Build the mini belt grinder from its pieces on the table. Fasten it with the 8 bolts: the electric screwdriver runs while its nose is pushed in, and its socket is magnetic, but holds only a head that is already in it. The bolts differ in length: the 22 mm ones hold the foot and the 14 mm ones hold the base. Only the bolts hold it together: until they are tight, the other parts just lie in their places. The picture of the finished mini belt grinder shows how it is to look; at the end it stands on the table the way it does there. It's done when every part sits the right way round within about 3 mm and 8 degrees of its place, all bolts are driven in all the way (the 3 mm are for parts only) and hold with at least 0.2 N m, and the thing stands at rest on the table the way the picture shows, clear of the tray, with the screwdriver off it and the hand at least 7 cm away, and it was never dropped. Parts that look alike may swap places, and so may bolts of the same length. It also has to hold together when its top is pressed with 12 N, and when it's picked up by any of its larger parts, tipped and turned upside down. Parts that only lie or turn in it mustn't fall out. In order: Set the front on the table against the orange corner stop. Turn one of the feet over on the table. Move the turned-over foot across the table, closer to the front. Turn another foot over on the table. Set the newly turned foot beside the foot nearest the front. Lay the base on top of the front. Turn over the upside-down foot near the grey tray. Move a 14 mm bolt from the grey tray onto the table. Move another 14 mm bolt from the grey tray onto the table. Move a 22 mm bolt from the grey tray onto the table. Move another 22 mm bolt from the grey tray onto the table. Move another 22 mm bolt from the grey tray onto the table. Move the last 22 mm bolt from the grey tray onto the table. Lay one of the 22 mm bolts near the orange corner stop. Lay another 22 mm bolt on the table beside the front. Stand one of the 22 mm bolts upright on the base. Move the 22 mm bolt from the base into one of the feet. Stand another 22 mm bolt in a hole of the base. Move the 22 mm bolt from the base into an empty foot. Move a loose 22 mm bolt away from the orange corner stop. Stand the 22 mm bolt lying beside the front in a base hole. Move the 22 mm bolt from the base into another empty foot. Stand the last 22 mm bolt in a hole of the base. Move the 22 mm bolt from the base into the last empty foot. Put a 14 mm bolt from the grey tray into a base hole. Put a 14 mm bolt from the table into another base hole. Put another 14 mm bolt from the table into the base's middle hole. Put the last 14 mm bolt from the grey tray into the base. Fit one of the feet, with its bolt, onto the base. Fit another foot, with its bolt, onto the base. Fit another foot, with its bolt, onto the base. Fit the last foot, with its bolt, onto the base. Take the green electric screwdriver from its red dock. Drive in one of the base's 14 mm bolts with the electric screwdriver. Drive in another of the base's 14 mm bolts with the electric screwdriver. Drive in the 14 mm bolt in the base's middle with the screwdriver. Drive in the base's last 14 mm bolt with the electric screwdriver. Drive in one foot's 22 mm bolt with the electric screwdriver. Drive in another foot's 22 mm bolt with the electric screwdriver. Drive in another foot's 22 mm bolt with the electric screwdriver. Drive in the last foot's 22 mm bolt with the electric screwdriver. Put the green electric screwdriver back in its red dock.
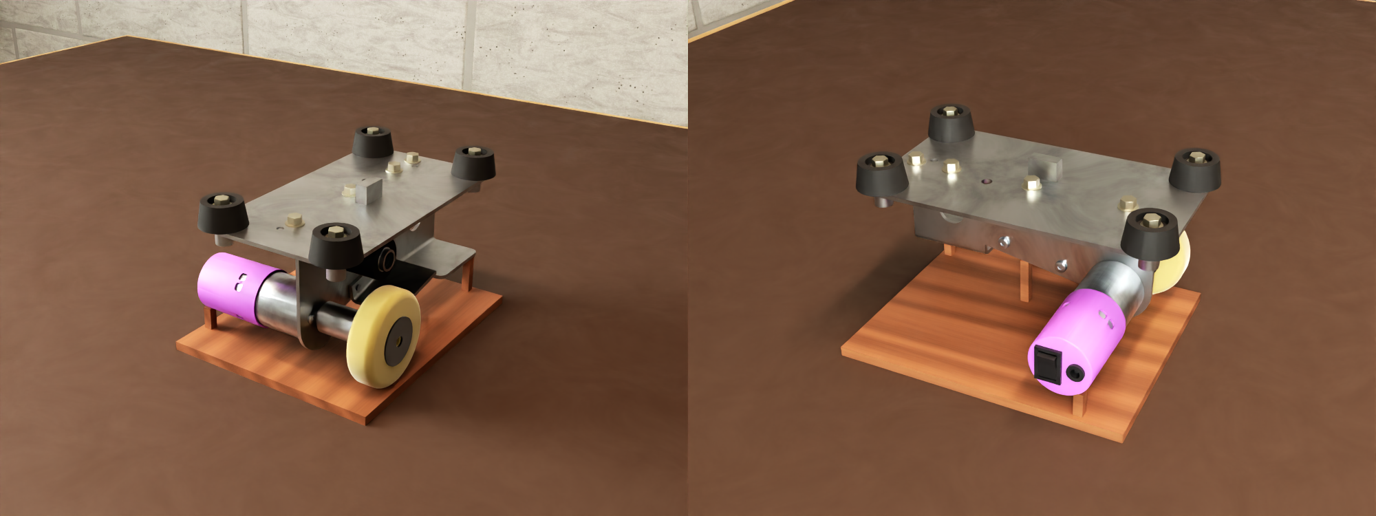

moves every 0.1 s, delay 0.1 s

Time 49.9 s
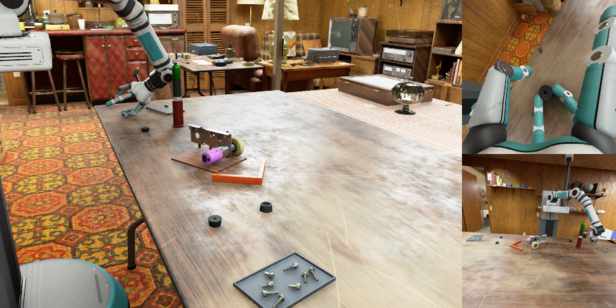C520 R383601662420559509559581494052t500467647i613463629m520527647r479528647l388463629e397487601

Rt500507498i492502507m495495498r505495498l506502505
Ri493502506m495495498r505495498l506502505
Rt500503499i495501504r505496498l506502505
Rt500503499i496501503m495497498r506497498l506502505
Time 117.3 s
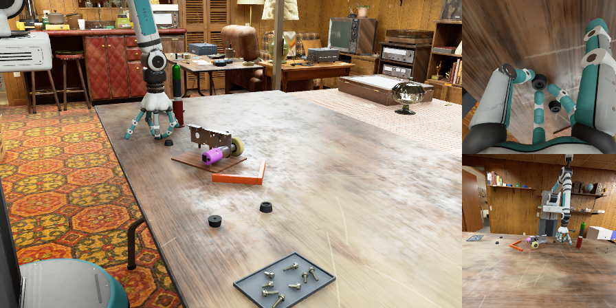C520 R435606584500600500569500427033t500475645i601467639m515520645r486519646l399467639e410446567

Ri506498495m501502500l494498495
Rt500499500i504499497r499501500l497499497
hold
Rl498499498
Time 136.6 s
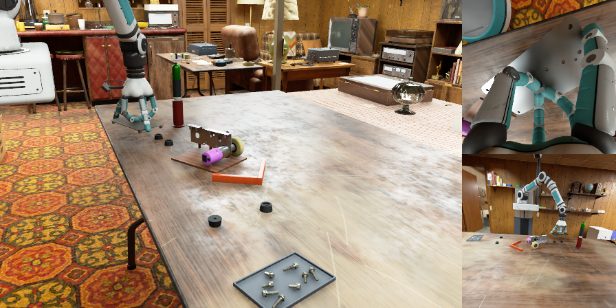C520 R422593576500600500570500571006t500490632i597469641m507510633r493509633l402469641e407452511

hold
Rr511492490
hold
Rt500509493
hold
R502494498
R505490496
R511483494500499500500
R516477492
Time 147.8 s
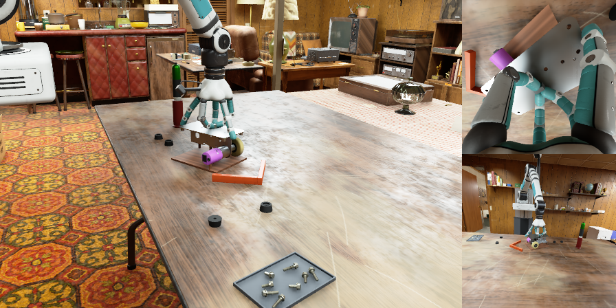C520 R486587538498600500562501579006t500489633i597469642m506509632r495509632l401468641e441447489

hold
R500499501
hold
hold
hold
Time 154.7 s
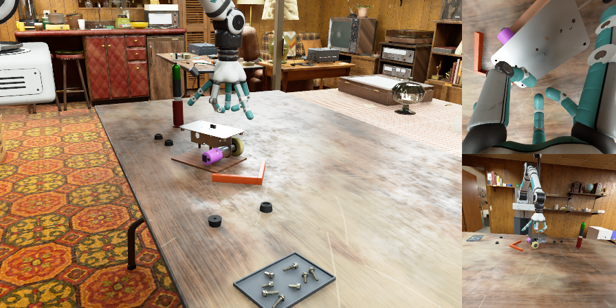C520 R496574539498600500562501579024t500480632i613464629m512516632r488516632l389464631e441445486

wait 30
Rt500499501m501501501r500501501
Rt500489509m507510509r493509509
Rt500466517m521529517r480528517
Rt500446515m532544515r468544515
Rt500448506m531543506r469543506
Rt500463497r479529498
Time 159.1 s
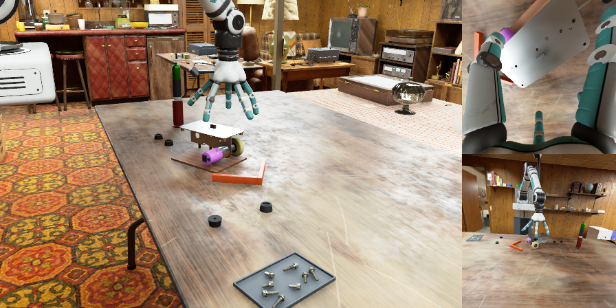C520 R496574539498600500562502579158t500410647i613464629m553573647r447572647l388464630e441445486

B463498499
B464498499
B476499500
hold
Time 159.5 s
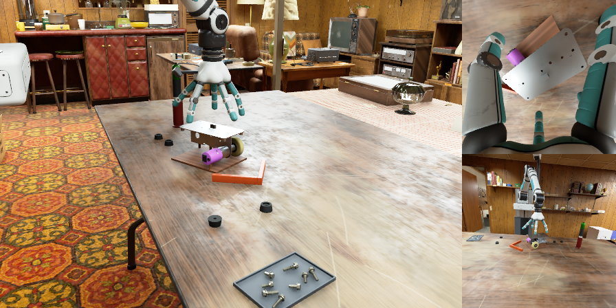C520 R483573533498600500562501578158t500410647i613464629m553573647r447572647l388464630e429444480

hold
hold
hold
R497497498
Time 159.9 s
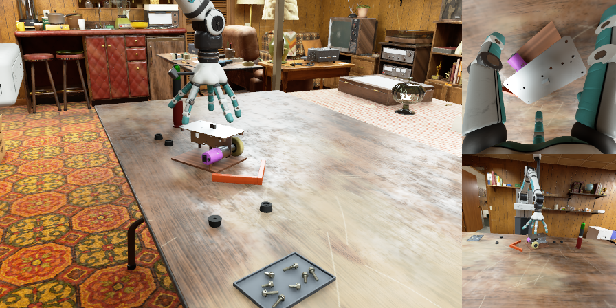C520 R483575532498600500562502578158t500410647i613464629m553573647r447572647l388464630e428445479

hold
hold
hold
hold
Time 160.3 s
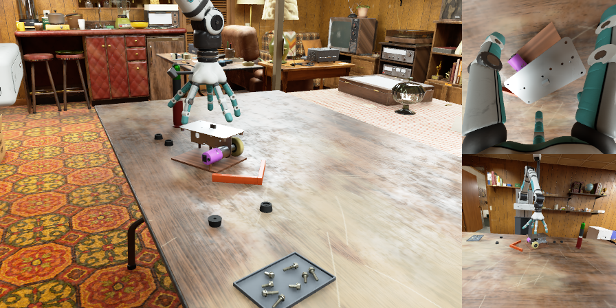C520 R482574532498600500562501578158t500410647i613464629m553573647r447572647l388464630e428445479

hold
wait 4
R500499496t500503500m498498500r501498500l499499499
R501499490498499500500t500507500m496495500r503495500
R502499481496497500500t500509500m495493500r505493500
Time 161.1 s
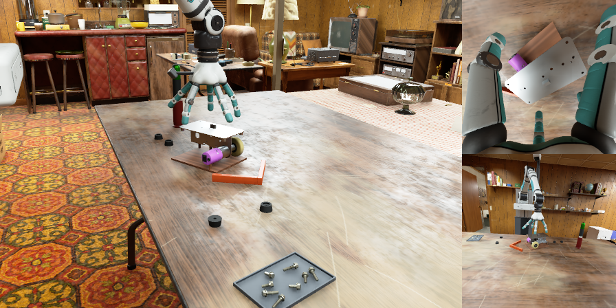C520 R482574531498600499562502579158t500412647i613464629m552571647r448571647l388464630e428444479

R503498470493496501500t500510500m494492500r506492500l499500499
R503498460491495502500t500509499m494492499r506492499
R503499453489493502500t500507499m494492499r506492499
R504499448487493502500t500506500m494492500r506492500
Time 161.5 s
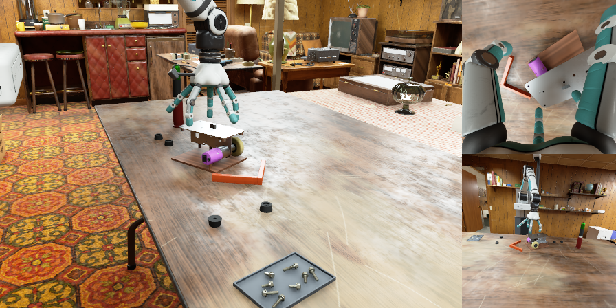C520 R484574518497599488556511582135t500424647i613464629m544561647r456561647l389464630e429443476

R506499448487493502500t500506500m494492500r506492500
R507499448487493503500t500507500m494491500r507491500
R506499447486493503500t500507500m493491500r507491500
R505500446486493503500t500508500m493490500r507491500
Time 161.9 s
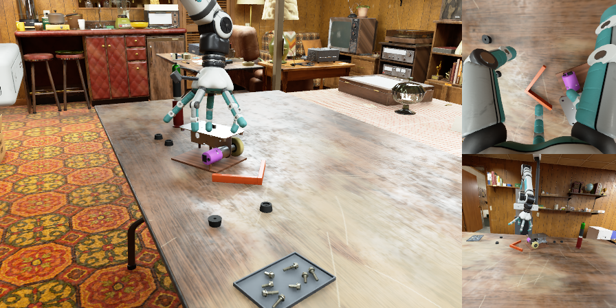C520 R487574495495595470546529584113t500432646i613464629m537551647r463551647l389464631e431442471

R504499447487494504500t500508500m493490500r507491500
R504498447487494504500t500508500m493490500r507490500
R504500447486494505500t500508500m493491500r507490500
R504505448486494505500t500508500m497496500r506492500
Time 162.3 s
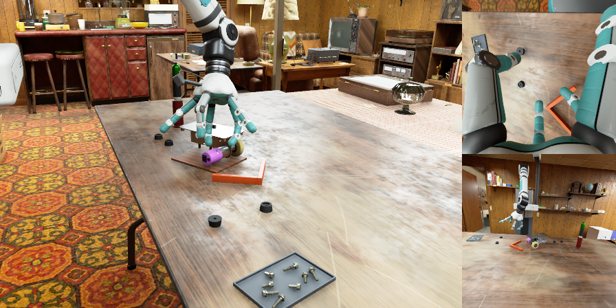C520 R489574472494587452536547580088t500442646i613464629m529540647r471540647l389464631e435442467

R503512451486494506500t500509500m497496500r503496500
R501520454485494507500t500510500m498496500r502497500
R501528459485493509500t500511500m498497500
R502533464486492509500t500502499i498500501m498497499r503496499l499500499
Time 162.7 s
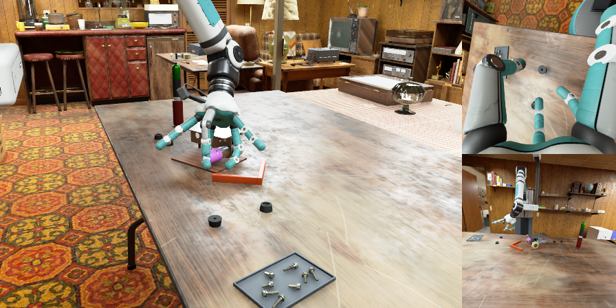C520 R490580451491575434524566571072t500453647i613464629m525534647r476534647l389464631e442449464

R502533469488492508500t500503499i494501505m496495499r503496499l502501502
R502529474490493506500t500502499i494502505m497496499l504501504
R502521481493495504500i494502505l505501504
R502512488495497502500t500502500i494502505l505501504
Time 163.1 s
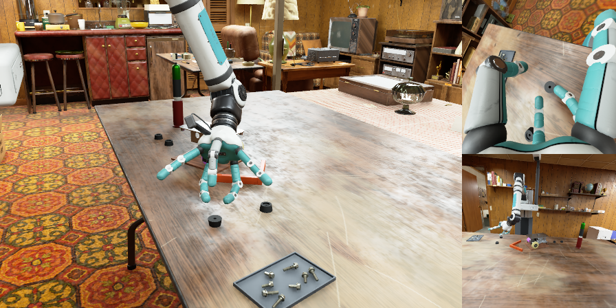C520 R492591440490563423510578562063t500457646i608465633m522530646r478530646l391465633e450465465

R501504494t500501501i506498495m502503501r498503501l494498495
R499501498
hold
hold
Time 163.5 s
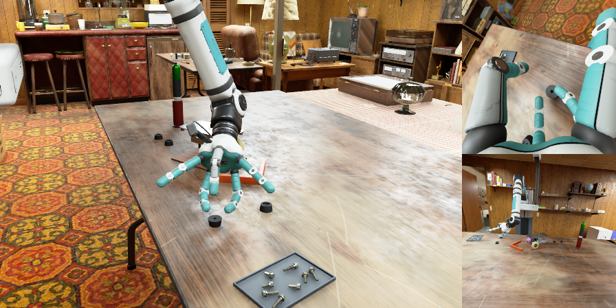C520 R492595437491559420507581558064t500459646i611464631m523532647r477532647l389464631e452470465

hold
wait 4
R499502498
R497506497
R497509497
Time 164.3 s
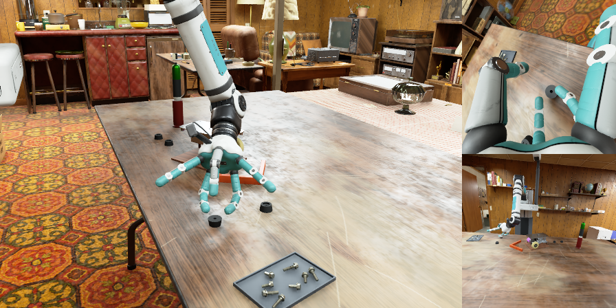C520 R492595436491559420507581558065t500459646i613463629m524532647r476533647l387463629e452470465

R497510498
R498508498
R499505498
R499503498
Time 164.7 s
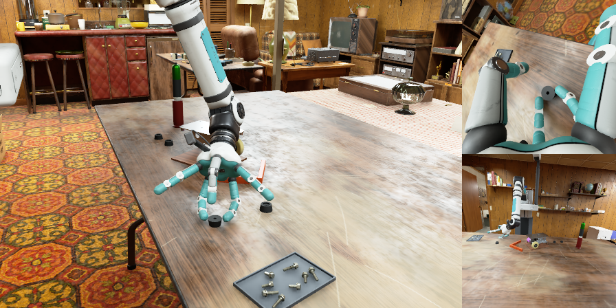C520 R491599436491559420507581558065t500459646i613463629m524532647r476533647l387463629e452473465

R500503498
hold
hold
hold
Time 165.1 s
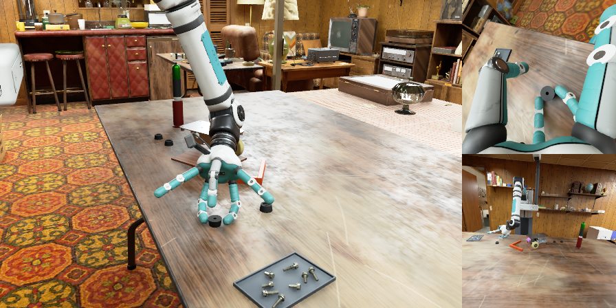C520 R491601435491559420507581558065t500459646i613463629m524532647r476533647l387463629e453474465

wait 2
Rt500502500m499498500r501498500
Rt500505500m497496500r503496500
Rt500508500m497496500r503496500
Rt500505500m497496500r503496500
Rt500505500m497496500r503496500
Rt500501499m498498499r502498499
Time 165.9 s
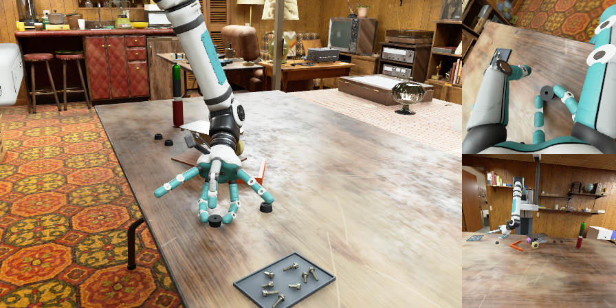C520 R491600435491559420507581558055t500466646i613463629m521529647r479529647l387463629e453474465

Rt500504498i497501503m497497498r503497498l503501502
Rt500506497i494502505m495495497r505495497l506502505
Ri494502505l506502505
Rt500505499i494502505m495496498r505495498l506502505
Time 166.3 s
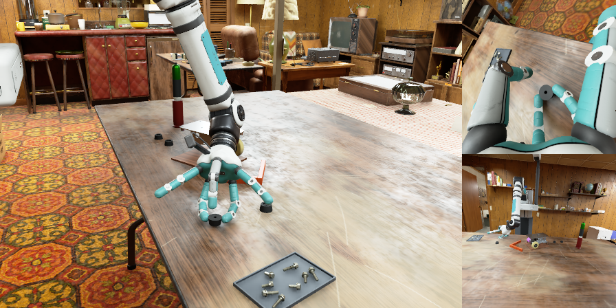C520 R491600435491559420507581558050t500469645i612464630m521526646r479526646l389464631e453474465

Ri494502505m495497499l506502505
Ri494502505l506502505
Ri494502504m495498499l506502504
Ri495502503l506502504
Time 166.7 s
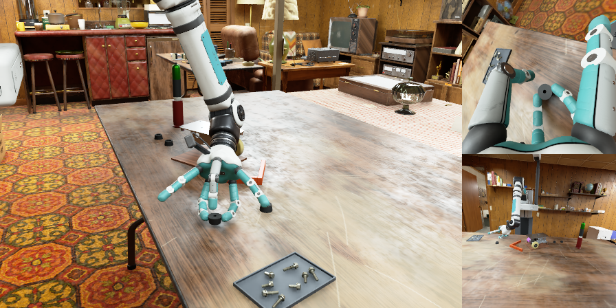C520 R491600435491559420507581558041t500475644i603467638m520523645r480522645l397466637e453474465

R499499499502500500500i497501502l506502504
R499498497508500499500i495502503l507502504
R499496494515500498500i495502503r505499499l505502503
R499496492523500498500i496501502
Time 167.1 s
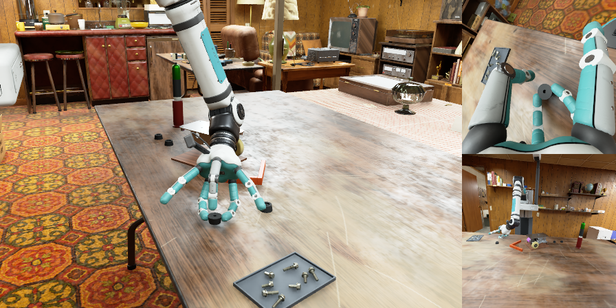C520 R491601436491561421507579560041t500475644i598468641m520523645r480522645l403468641e453471464

R499498492528500497500i497501501l503501501
R499501492529500497500i497501501l502501501
R498503492529500497500i497501501l502501501
R498503493528501497500i497501501l502501501
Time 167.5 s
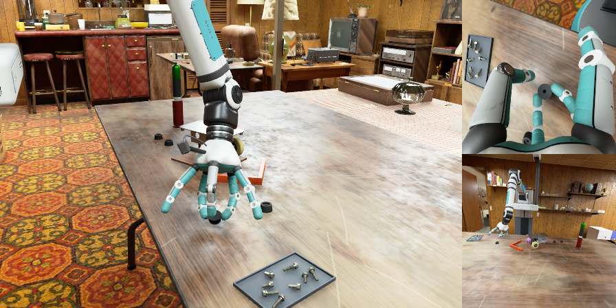C520 R491601433494587451509550586041t500475644i592470644m520522645r480522645l409470644e451455451

R499503493527501497500
R499503495522500497500
R499503496517500497500
R499502497515500498500
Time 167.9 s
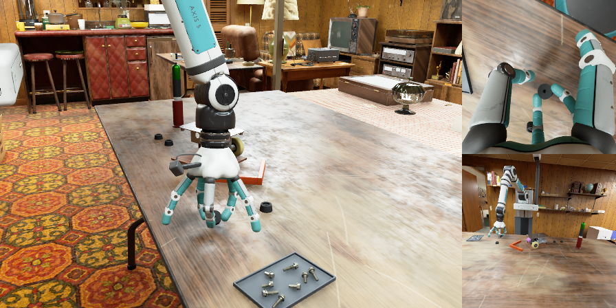C520 R491603432498599486511514598041t500475644i589471645m520522645r480522645l410471645e450448436

R499502497515500498500
R498503497513500499500
R498503496510500499500
R499502496
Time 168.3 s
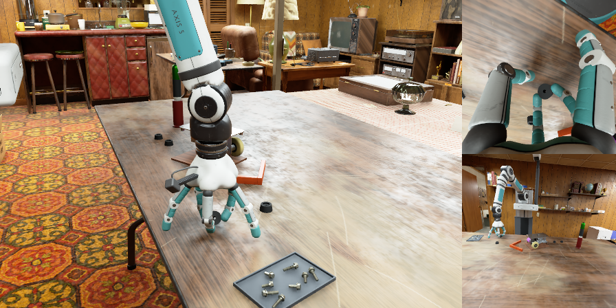C520 R491605431500600507511493599041t500475644i589471645m520522645r480522645l411471645e450448427

R499502495
R499502495499499500500
R499502494498500500500
R499502494497500500500
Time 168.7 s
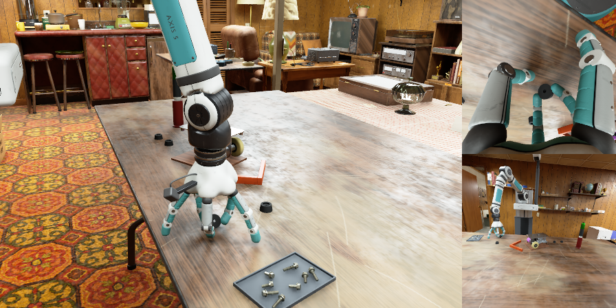C520 R491606429501599511511489599041t500475644i589471645m520522645r480522645l411471645e451449425

R499502494497500500500t500502500m495497499r505497499
R499501494t500499501i504498498m498500500r502500500l496499498
R499499494498500500500t500490502i512496494m503506501r497506501l487496492
R498498494498500500500t500483503i517494489m507512502r493512502l483494489
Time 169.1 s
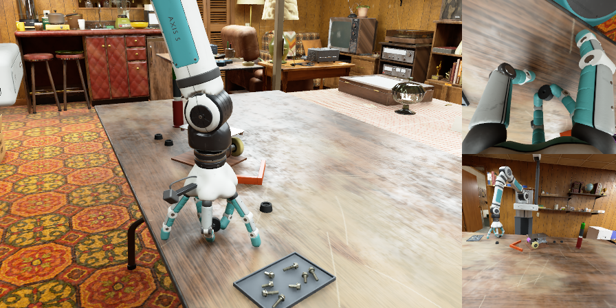C520 R491607427501600508511492599037t500476644i590471644m517521645r483521645l410471645e451450424

R498499494497500501500t500493502i513496491m501504501r499504501l484494489
R499499496t500497501i512496491m501503501r499503501l489496492
R499499499499500500500t500498500m501503500r498503500l492497493
Rt500493500i506498495m504507500r495507500
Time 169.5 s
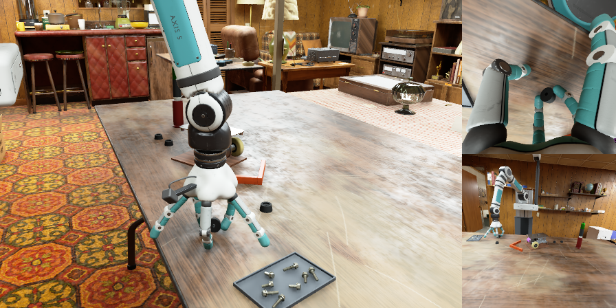C520 R491606424500600504511496599056t500464647i605466635m521529646r479529646l393465634e451450424

Rt500492500m505507500
Rt500495500l499500499
Rm502502500
hold
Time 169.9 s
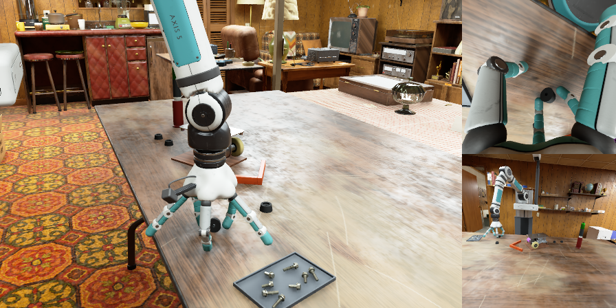C520 R490606424500600504511496599070t500457647i612463630m525535647r475534646l388463629e451450424

hold
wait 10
R499498501497500500500t500503500m498497500r502498500
R500496503491500501500i499500501l501500501
R500494505487500502500t500507499i495502504m496495499r503496499l504501504
